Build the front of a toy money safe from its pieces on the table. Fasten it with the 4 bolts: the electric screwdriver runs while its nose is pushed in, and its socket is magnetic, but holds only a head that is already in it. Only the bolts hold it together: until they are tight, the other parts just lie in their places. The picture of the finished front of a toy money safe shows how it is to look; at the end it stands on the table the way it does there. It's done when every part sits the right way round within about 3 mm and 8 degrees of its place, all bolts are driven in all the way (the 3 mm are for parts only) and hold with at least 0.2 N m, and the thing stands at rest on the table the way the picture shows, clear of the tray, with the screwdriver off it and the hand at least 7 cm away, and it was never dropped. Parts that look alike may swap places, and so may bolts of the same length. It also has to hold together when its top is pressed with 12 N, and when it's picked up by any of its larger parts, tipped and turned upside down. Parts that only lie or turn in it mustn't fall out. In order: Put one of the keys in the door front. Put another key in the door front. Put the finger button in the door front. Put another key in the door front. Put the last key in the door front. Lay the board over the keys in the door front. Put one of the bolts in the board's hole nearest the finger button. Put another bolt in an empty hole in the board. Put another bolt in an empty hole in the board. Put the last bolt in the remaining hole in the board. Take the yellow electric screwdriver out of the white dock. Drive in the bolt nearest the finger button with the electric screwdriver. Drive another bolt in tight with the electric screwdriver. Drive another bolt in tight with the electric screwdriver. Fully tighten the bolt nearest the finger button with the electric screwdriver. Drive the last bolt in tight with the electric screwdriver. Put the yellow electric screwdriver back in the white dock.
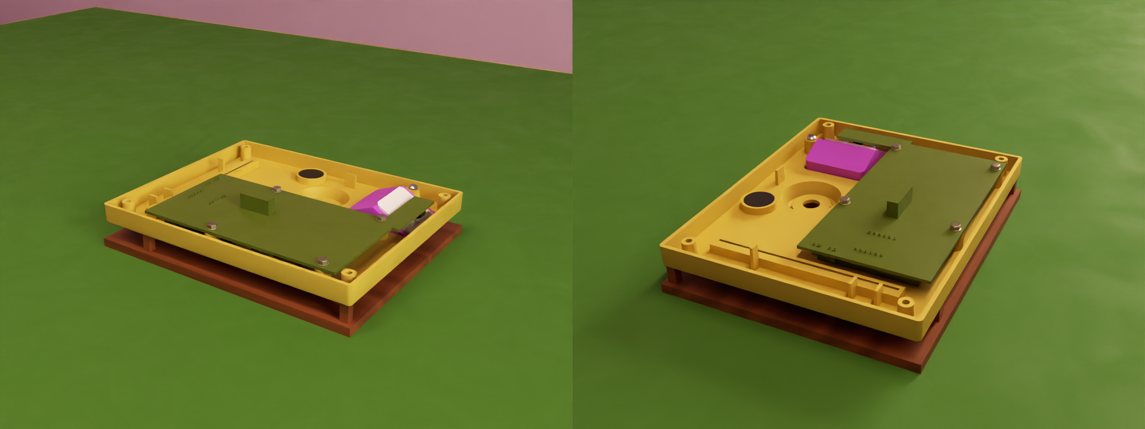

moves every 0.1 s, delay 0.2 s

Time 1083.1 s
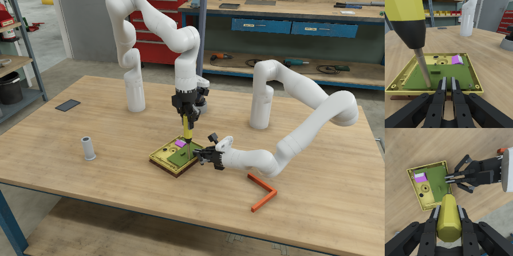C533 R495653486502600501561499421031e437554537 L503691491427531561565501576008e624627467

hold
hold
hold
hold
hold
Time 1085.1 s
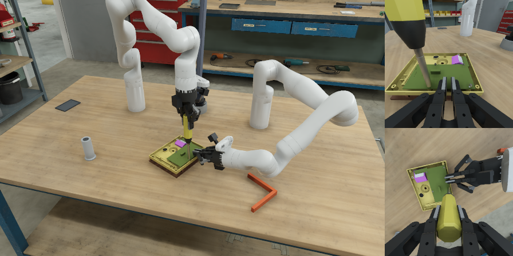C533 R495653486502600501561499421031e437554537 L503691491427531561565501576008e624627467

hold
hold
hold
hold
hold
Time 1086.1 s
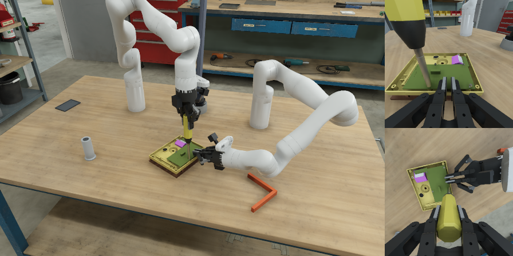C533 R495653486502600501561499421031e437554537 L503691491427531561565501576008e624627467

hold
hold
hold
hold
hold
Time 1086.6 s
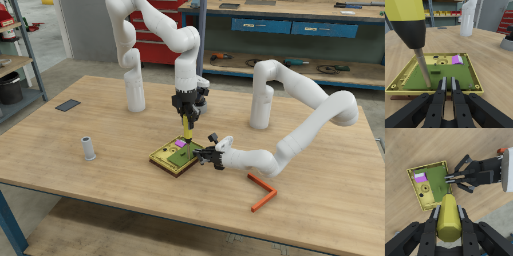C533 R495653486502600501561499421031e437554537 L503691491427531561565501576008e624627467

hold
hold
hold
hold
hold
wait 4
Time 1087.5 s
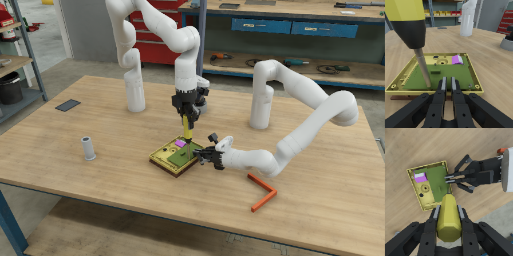C533 R495653486502600501561499421031e437554537 L503691491427531561565501576008e624627467

hold
hold
hold
hold
hold
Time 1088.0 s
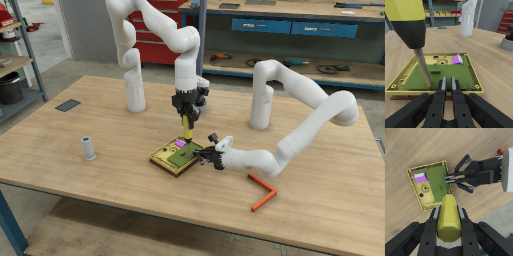C533 R495653486502600501561499421031e437554537 L503691491427531561565501576008e624627467

hold
hold
hold
hold
hold
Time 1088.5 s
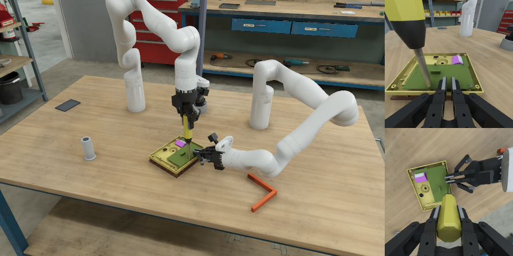C533 R495653486502600501561499421031e437554537 L503691491427531561565501576008e624627467

hold
hold
hold
hold
hold
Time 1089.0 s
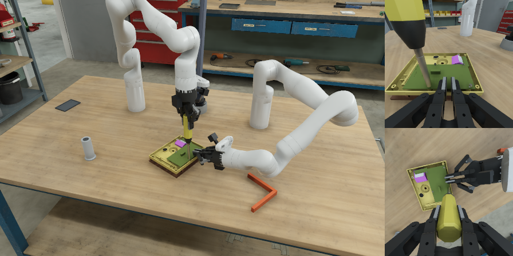C533 R495653486502600501561499421031e437554537 L503691491427531561565501576008e624627467

hold
hold
hold
hold
hold
hold
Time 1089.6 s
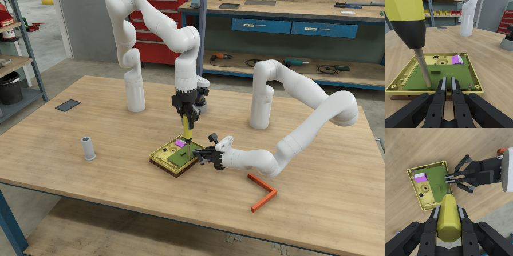C533 R495653486502600501561499421031e437554537 L503691491427531561565501576008e624627467

hold
R500499499
hold
hold
hold
R499499500
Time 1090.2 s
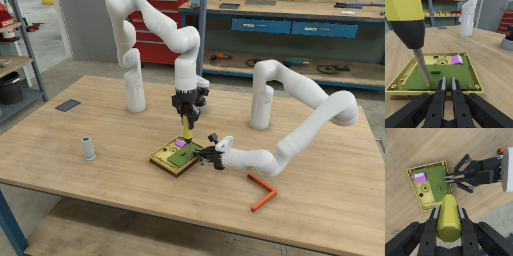C533 R495653486502600501561499421031e437555536 L503691491427531561565500576008e624627467

hold
hold
hold
hold
hold
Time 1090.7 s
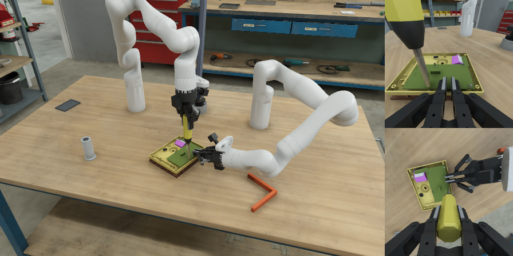C533 R495653486502600501561499421031e436555536 L503691491427531561565501576008e624627467

hold
hold
Re503498503
hold
hold
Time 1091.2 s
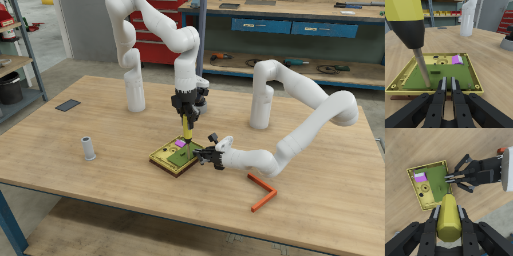C533 R495653486502600501561499421031e437555536 L503691491427531561565501576008e624627467

hold
hold
hold
hold
hold
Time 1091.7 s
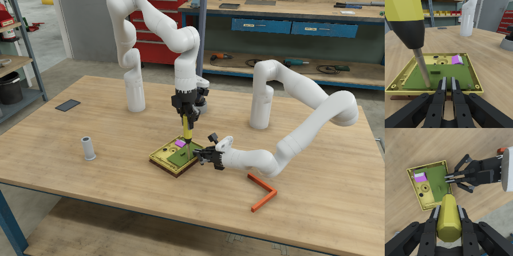C533 R495653486502600501561499421031e437554537 L503691491427531561565501576008e624627467

hold
hold
hold
hold
hold
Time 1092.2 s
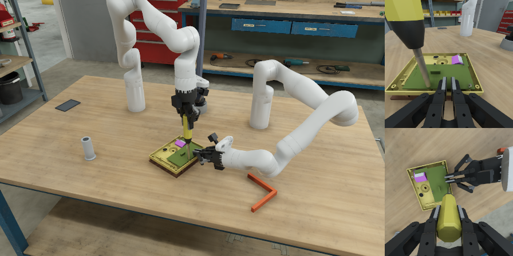C533 R495653486502600501561499421031e437554537 L503691491427531561565501576008e624627467

hold
hold
hold
hold
hold
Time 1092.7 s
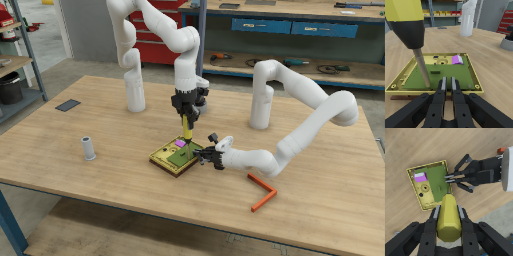C533 R495653486502600501561499421031e437554537 L503691491427531561565501576008e624627467

hold
hold
hold
hold
hold
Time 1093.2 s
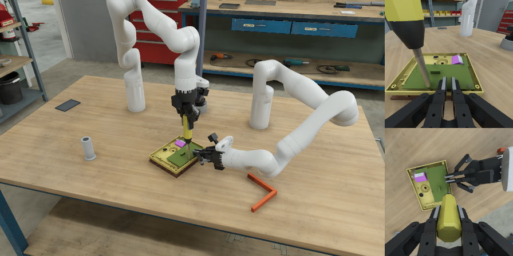C533 R495653486502600501561499421031e437554537 L503691491427531561565501576008e624627467

hold
hold
hold
hold
hold
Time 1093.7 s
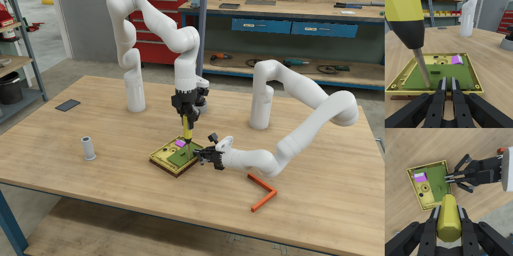C533 R495653486502600501561499421031e437554537 L503691491427531561565501576008e624627467

hold
hold
hold
hold
hold
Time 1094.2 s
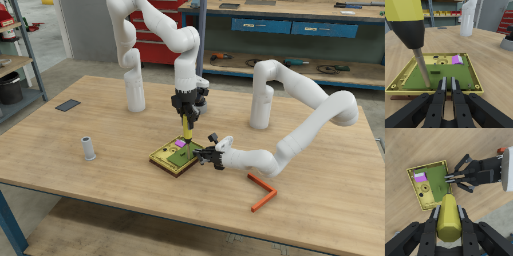C533 R495653486502600501561499421031e437554537 L503691491427531561565501576008e624627467

hold
hold
hold
hold
hold
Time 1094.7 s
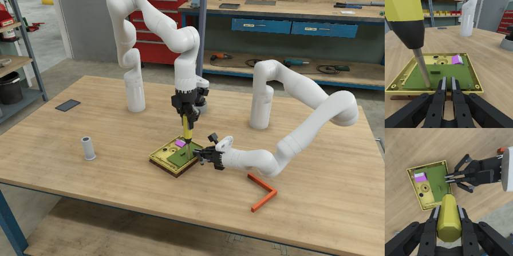C533 R495653486502600501561499421031e437554537 L503691491427531561565501576008e624627467

hold
hold
hold
hold
hold
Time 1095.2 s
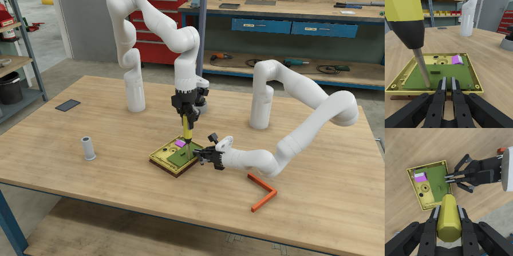C533 R495653486502600501561499421031e437554537 L503691491427531561565501576008e624627467

hold
hold
hold
hold
hold
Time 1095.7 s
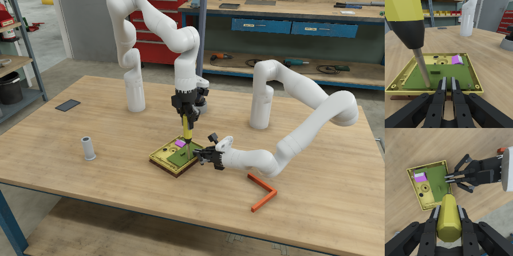C533 R495653486502600501561499421031e437554537 L503691491427531561565501576008e624627467

hold
hold
hold
hold
hold
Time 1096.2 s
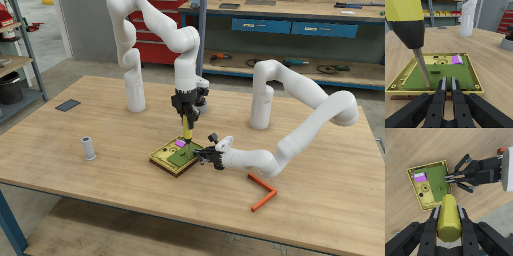C533 R495653486502600501561499421031e437554537 L503691491427531561565501576008e624627467

hold
hold
hold
hold
hold
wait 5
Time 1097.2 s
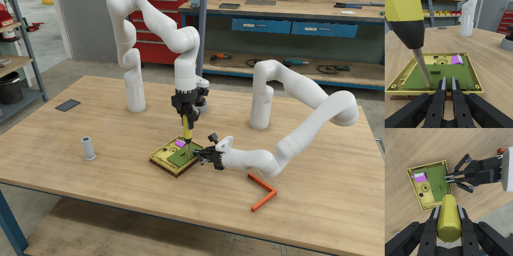C533 R495653486502600501561499421031e437554537 L503691491427531561565501576008e624627467

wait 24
R500500500
R500501500
R500503500
R500504500
R500506500
R500508501
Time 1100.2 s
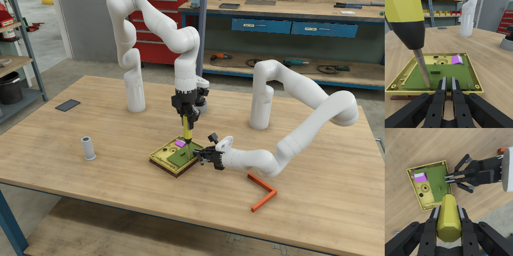C533 R495653486502600501561499421031e437554537 L503691491427531561565501576008e624627467

R500508500
R500508500
hold
hold
hold
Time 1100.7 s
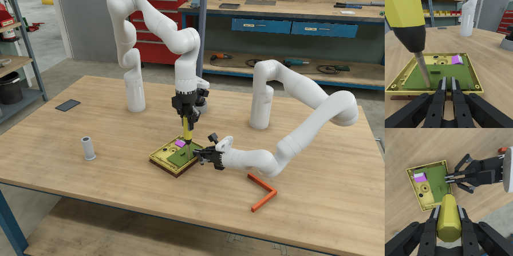C533 R495654486502600501561500421031e438555537 L503691491427531561565501576008e624627467

R500508501
hold
hold
R499509500
hold
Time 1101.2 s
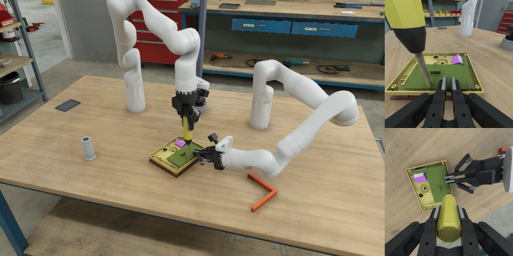C533 R495654486502600501561500421031e438555537 L503691491427531561565501576008e624627467

hold
hold
hold
hold
L500501500
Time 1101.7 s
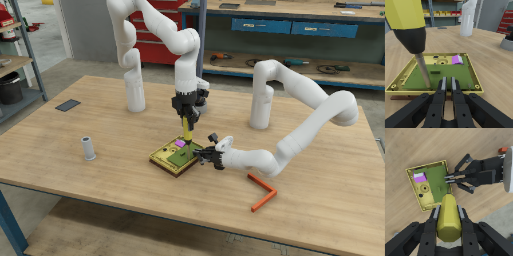C533 R495654486502600501561500421031e438555537 L503691491427531561565501576008e624627467

L500502500
R500508501 L500504500
L500505500
L500504500
L500505500
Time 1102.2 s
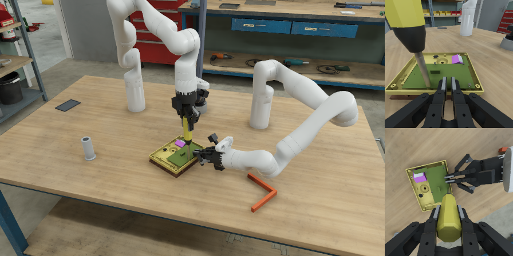C533 R495655486502600501561500421031e438555537 L503692491427531561565501576008e624627467

hold
hold
hold
L500505500
hold
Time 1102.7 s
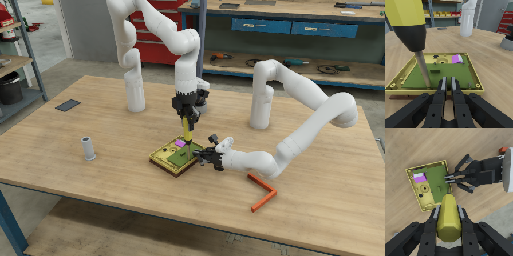C533 R495655486502600501561499421031e438555537 L503692491427530562565501576008e624628467

hold
hold
hold
hold
hold
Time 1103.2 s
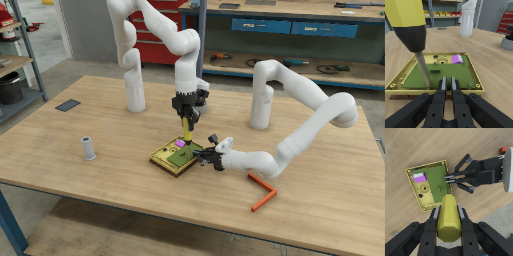C533 R495655486502600501561500421031e438555537 L503692491427530562565501576008e624628467

hold
hold
hold
hold
hold
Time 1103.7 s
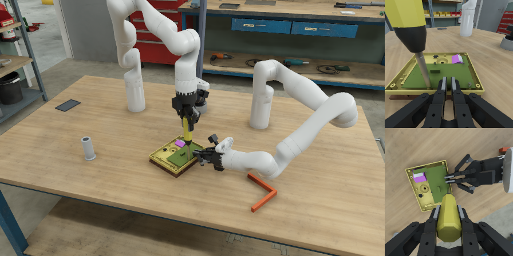C533 R495655486502600501562499421031e438555537 L503692491427530562565501576008e624628467

hold
Le506513502
hold
hold
hold
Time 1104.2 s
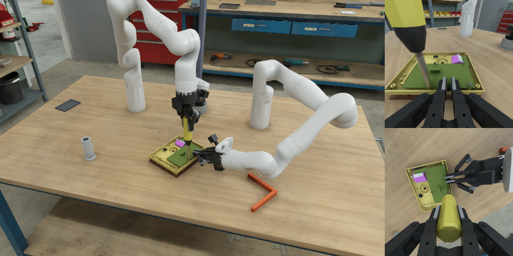C533 R495655486502600501561499421031e438555537 L503692491427530562565501576008e625630467

hold
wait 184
R500505500
R500502500
R500497501
R500490501
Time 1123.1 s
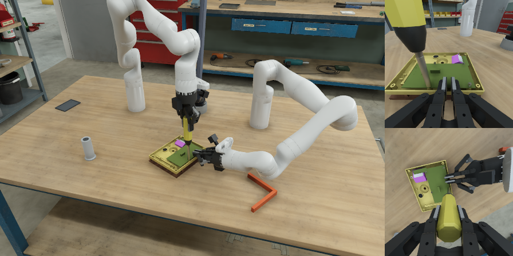C533 R495655486502600501561500421031e438555537 L503692491427530562565501576008e626632468

R498484502
R496475503
R491478507
R485485512
R480491517
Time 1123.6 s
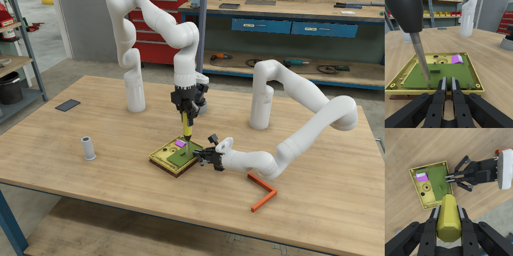C533 R494648487502600500561499421031e436552539 L503692491427530562565501576008e626632468

R477498520
R477504519
R482507514
R489507509
R496507504
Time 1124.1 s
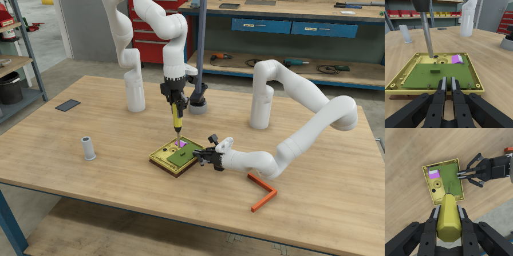C533 R484646495502600500561499421031e428545548 L503692491427530562565501576008e626632468

R499505501
hold
hold
hold
R500499500
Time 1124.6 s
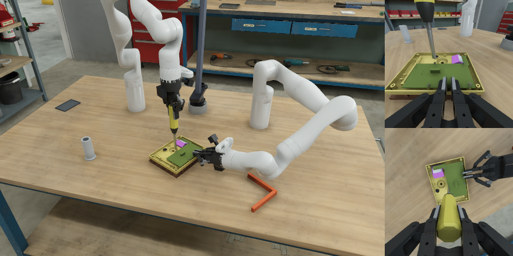C533 R481649498502600501561499421031e426544549 L503692491427530562565501576008e626632468

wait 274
R500500500
R500501500
R500504500
R500505500
R500506500
R500506500
R500505500
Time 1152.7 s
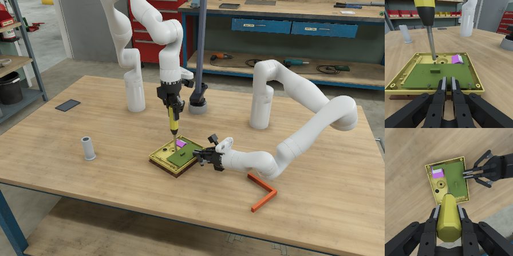C533 R481651498502600501561499421031e427544549 L503692491427530562565501576008e626632468

R500502500
hold
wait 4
R501501500
hold
hold
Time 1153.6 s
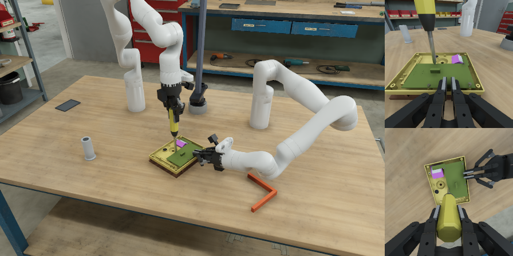C533 R481653497502600501561499421031e427545548 L503692491427530562565501576008e626632468

hold
hold
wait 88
R500501500500499499500
R499501500500496499500
R499501500500492500500
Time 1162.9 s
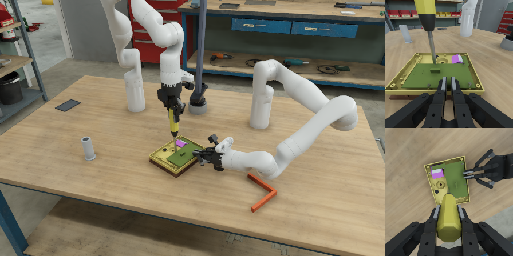C533 R481653497501600501561500421031e427545548 L503692491427530562565501576008e626632468

R500500500500487500500
R500500500500484500500
R499500500500482500500
R500500500500482500500
R500500500501482500500
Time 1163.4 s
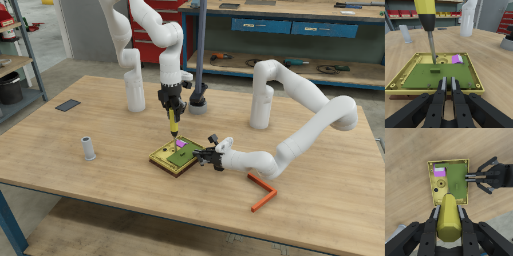C533 R481653498502600501574499433031e426545547 L503692491427530562565501576008e626632468

R500500499501483500500
R500500500500488500500
R500500500500495500500
R500500500500505500500
R500500500500514500500
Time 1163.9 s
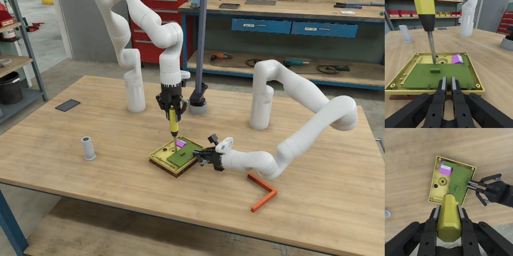C533 R481653498501600501591499458031e423547545 L503692491427530562565501576008e626632468

R500500500500517500500
R500500500500518500500
R500500500500518500500
R500500501500518500500
R500500500500518500500
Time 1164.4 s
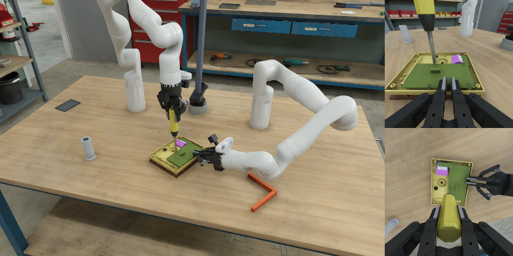C533 R481653497502600501579499439031e425546546 L503692491427530562565501576008e626632468

R500500500500518500500
R501500500500518500500
R500500500500518500500
R500500500500518500500
R500500500500518500500
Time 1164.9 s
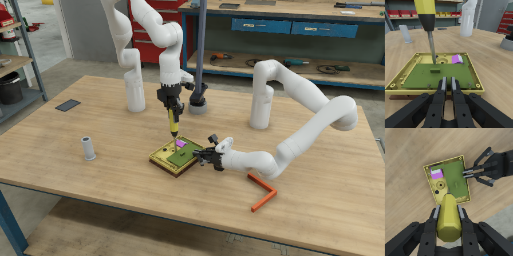C533 R481653497502600501554499416031e427544548 L503692491427530562565501576008e626632468

R500500500500518500500
R500500500500517500500
R500500500500514500500
R501500500500509500500
R500499500500499500500
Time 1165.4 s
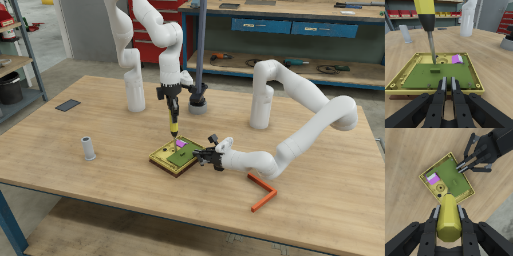C533 R481653497502600500524500403031e430543551 L503692491427530562565501576008e626632468

R500499500500489500500
R499499500500484500500
R500499500500482501500
R500499500500482500500
R500499500500482500500
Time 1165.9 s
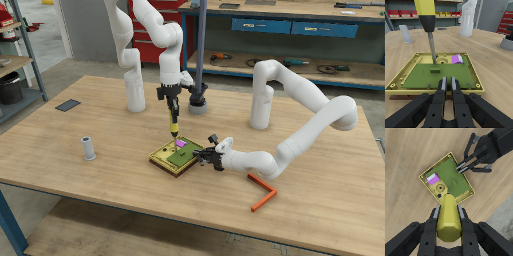C533 R481653497502600500530499404031e429543550 L503692491427530562565501576008e626632468

R500499499500483500500
R500499500500485500500
R500499500501491500500
R501499500500496500500
hold
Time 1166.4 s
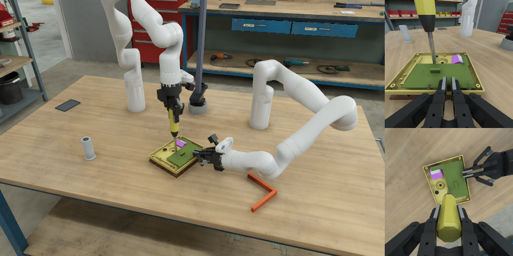C533 R481653498502600500558499419031e427544548 L503692491427530562565501576008e626632468

hold
hold
hold
hold
hold
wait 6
